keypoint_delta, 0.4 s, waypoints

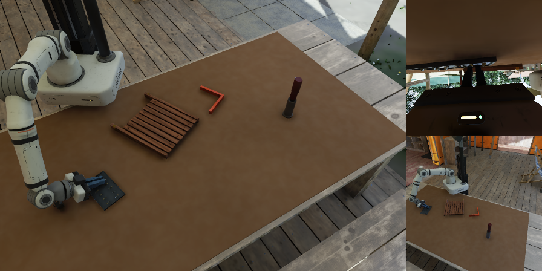R -397 1071 625, 66 50 57, -65 0 76, 7. Base. Camera 1849, 0 78 62, 100 -1 0

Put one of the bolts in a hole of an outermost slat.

R502489501495500505504500494 B500500500
